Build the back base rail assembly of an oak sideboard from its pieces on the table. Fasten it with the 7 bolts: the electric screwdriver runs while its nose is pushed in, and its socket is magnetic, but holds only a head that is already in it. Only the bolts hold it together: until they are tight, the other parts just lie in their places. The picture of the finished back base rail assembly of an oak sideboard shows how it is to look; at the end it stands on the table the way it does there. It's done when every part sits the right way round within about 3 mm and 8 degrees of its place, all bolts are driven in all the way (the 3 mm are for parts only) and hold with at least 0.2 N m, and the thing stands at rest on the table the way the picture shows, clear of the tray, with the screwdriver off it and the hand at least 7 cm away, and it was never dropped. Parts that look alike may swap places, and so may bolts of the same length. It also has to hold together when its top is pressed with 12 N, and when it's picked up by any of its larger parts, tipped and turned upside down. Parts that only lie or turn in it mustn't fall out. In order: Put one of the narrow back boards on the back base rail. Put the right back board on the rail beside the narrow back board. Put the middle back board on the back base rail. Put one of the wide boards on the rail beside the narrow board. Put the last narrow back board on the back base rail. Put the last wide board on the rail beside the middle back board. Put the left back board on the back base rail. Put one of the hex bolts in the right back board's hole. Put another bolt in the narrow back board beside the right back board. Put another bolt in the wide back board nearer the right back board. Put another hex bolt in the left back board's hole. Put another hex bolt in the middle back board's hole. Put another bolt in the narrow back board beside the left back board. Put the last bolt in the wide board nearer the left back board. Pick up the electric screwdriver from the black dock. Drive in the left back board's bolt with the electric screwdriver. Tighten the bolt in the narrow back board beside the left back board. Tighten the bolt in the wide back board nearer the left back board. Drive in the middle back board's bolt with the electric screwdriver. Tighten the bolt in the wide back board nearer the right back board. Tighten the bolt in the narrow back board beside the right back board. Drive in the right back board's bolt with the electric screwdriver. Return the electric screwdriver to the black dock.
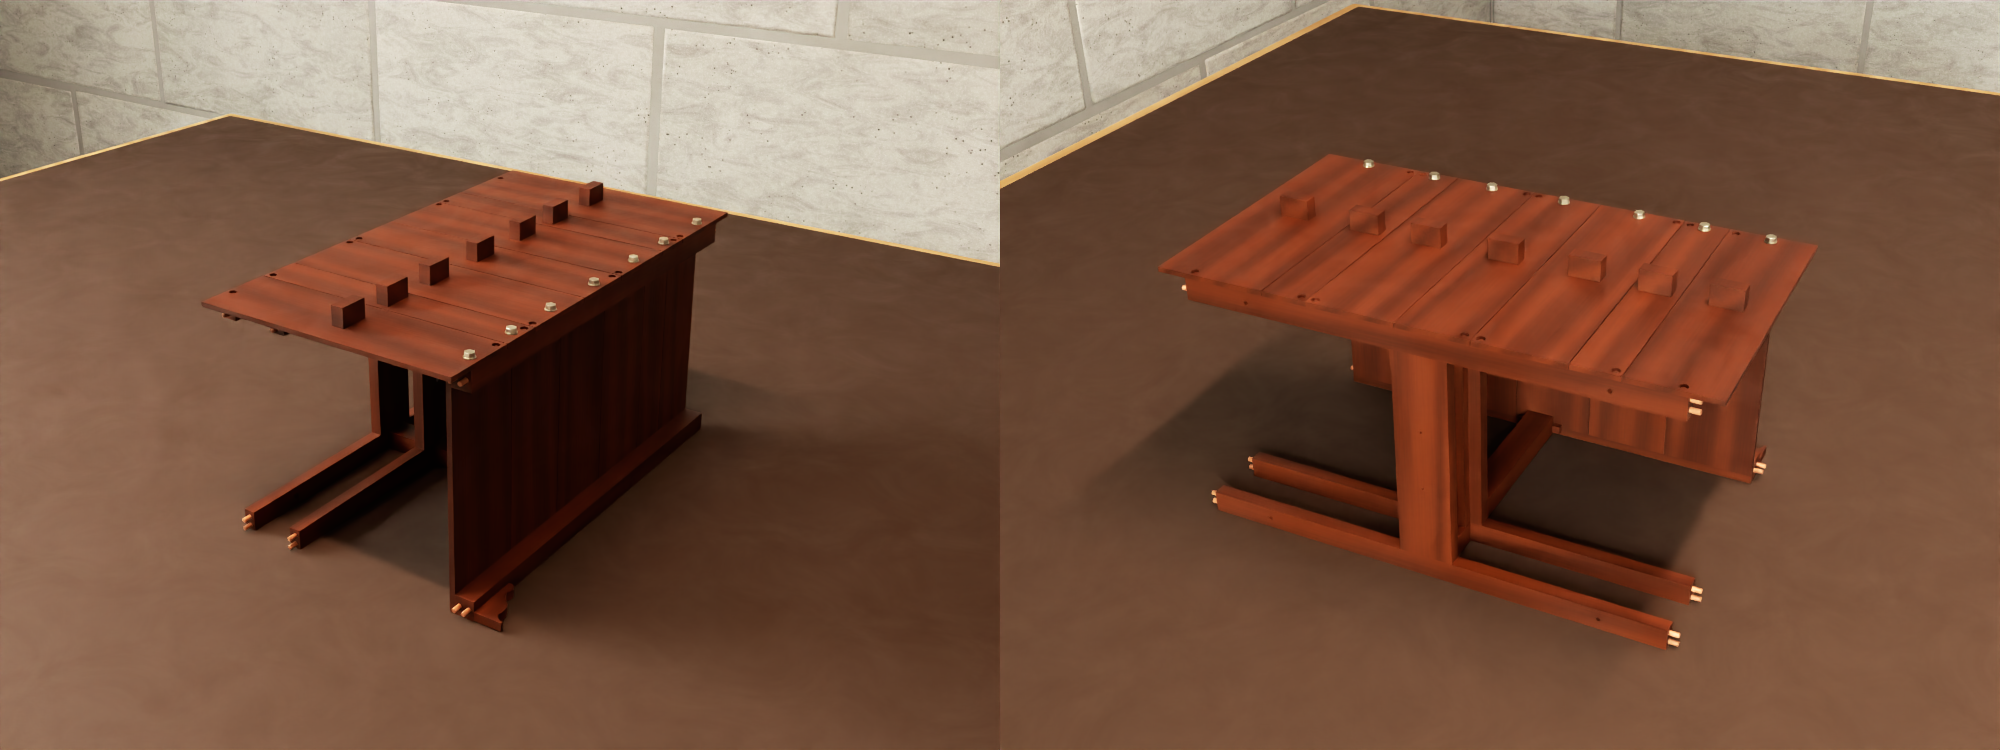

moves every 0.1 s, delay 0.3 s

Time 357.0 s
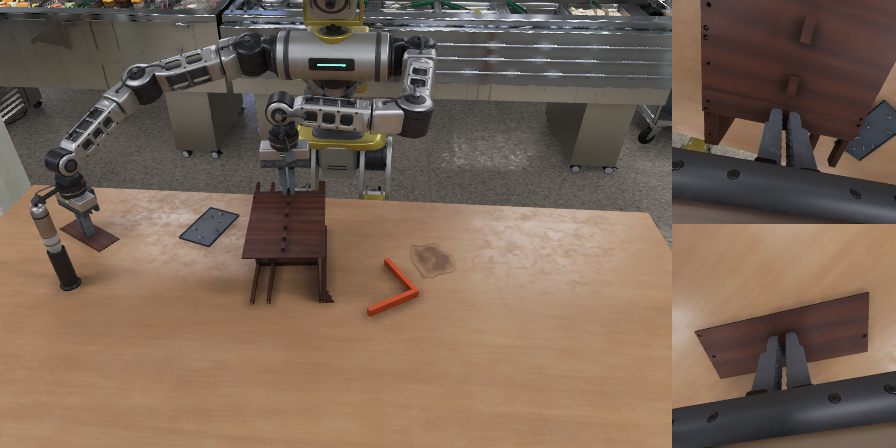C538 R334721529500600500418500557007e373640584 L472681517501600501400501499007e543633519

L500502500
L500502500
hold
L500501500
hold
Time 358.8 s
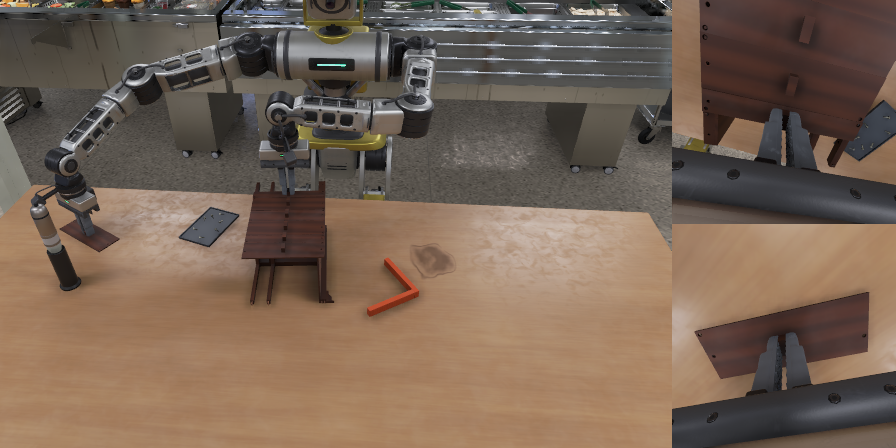C538 R334721529500600500418500557007e373640584 L472682516501600500400501499007e543633519

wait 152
L501499500
L501499501499500500500
L501498501
L500498501499500499500
L500499500
hold
hold
hold
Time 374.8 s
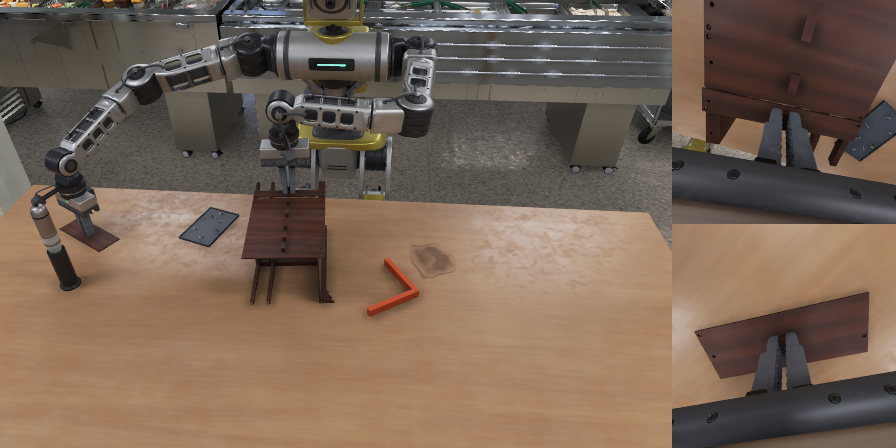C538 R334721529500600500418500557007e373640584 L472681517502600499400502499007e543633519

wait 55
L500501500
L500502500500500501500
L500502500
L500502500
L500502500
L500502500
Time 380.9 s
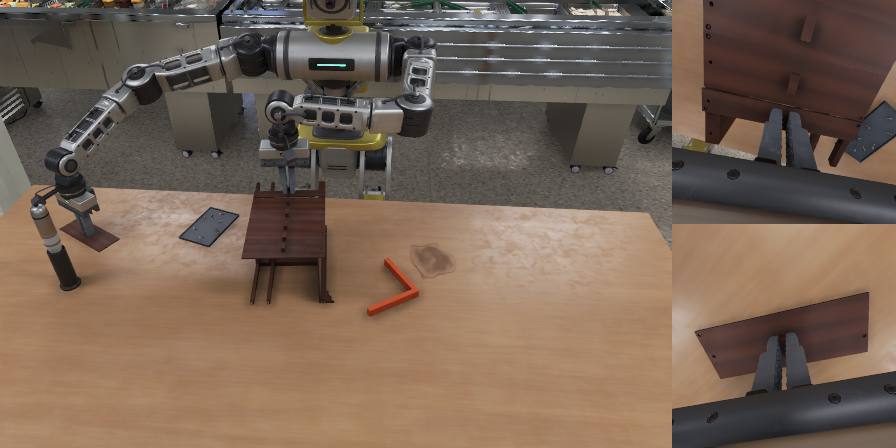C538 R334721529500600500418500557007e373640584 L472681517501600499400501499007e543633519

hold
hold
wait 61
R500496500 L500501500500500500515
R500489499 L500501500500500500513
R502483499500499500500 L501497500
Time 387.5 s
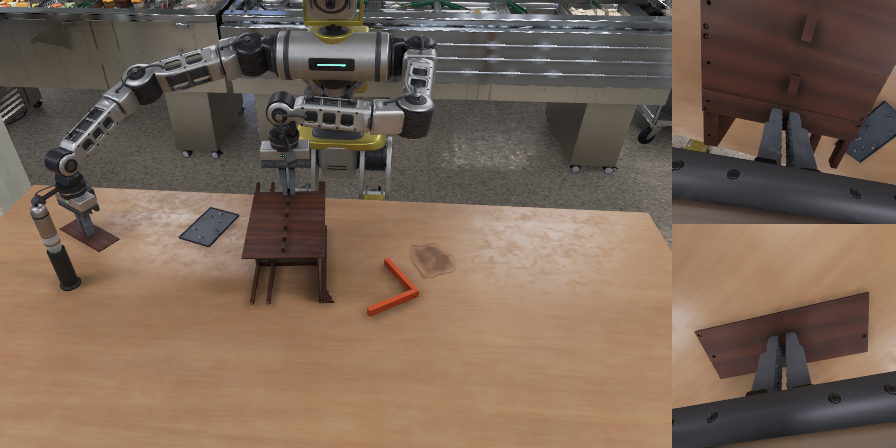C538 R334721529500600500418500557007e373640584 L472682517501600499400501499007e543633519

R506480499 L500489500
R513478500500498500500 L502484499
R523477500500497500500 L505484496
R532476500500496499500 L512486490
R539473500500495499500 L520489485
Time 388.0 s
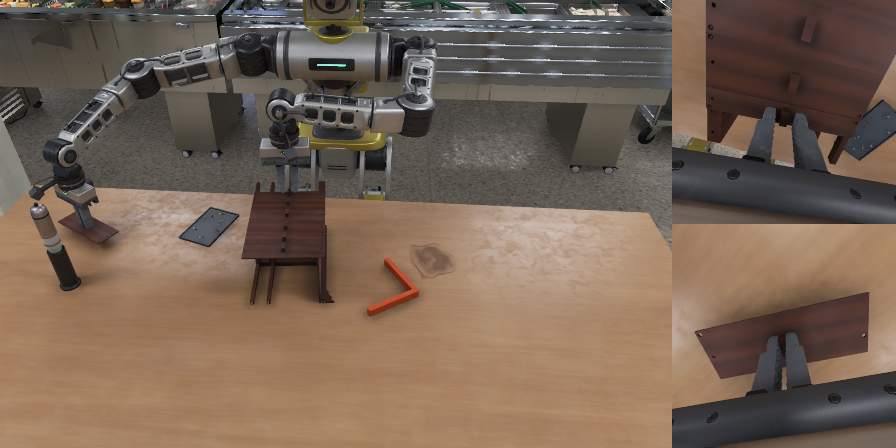C538 R337712529499600500417500555007e372636589 L473678517501600499400501499020e544632519

R543472500500494499500 L527491479
R544473500500494500500 L533493473
R544475500501494499500 L537494469
R544474499501494499500 L538495468e531495501
R543473499500494499500e500498502 L535496470
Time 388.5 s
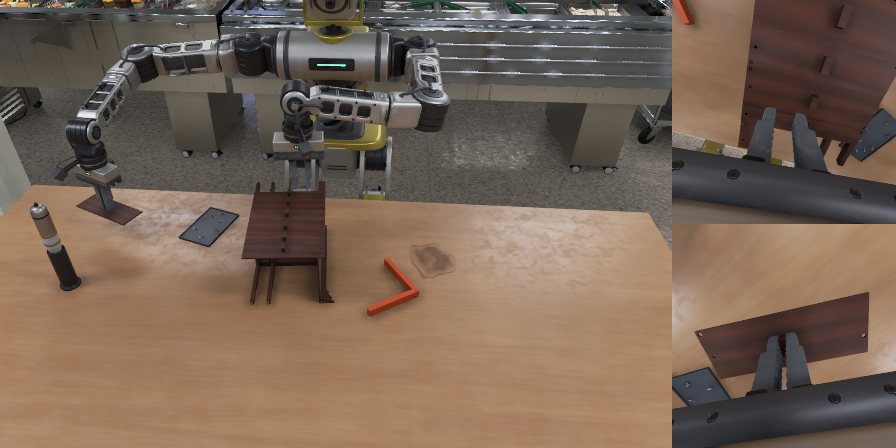C538 R358698529499600499412500547007e370630600 L485672507501600499400501499020e554629518

R542474500500494499500 L531497474
R542475500500494499500 L525498480
R543474499500494499500 L516497487
R544477499501494500500 L509499494
R545479499501494500500
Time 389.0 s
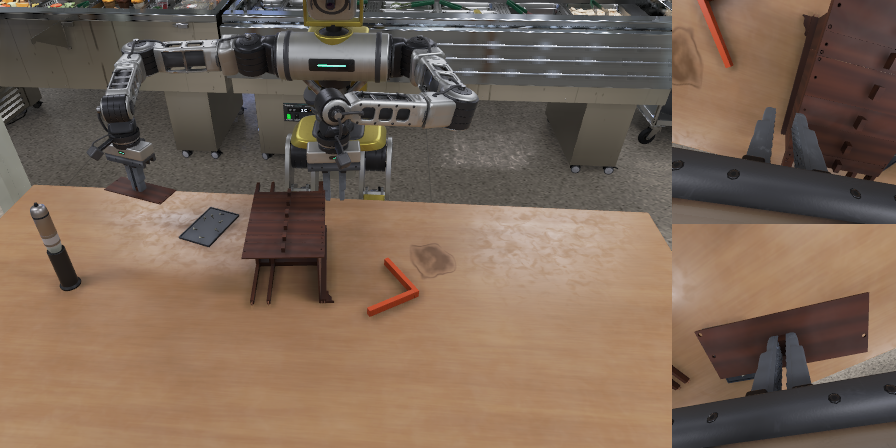C538 R381683529500600499407500536007e370629601 L502670493501600499400501499020e568628519

R547482500500494499500e502498480
R547486500500494499500
R548491499500494499500e504498472
R549496498501494500500 L500501499
R550499498500494500500
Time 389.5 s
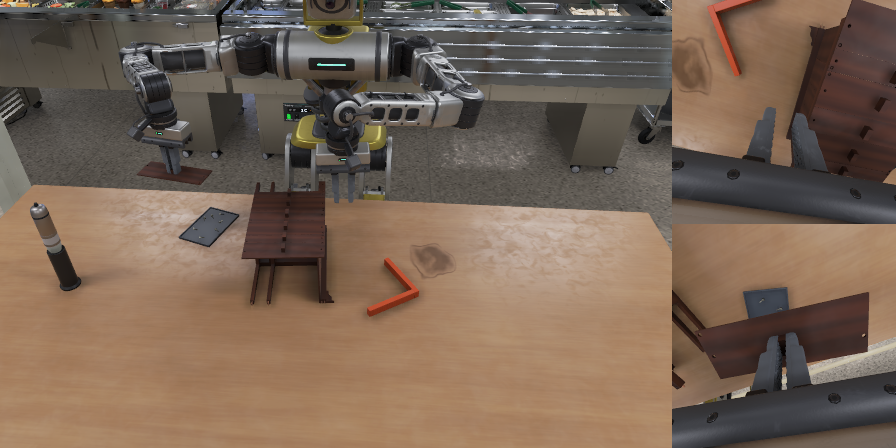C538 R406672529500600499403500526007e371629591 L505670491501600499400501499020e569628519

R551501499500494499500e512500463 L500500500
R551501500500494499500
R551501500500494499500
R551501499500494499500e523499458
R551500499500494500500
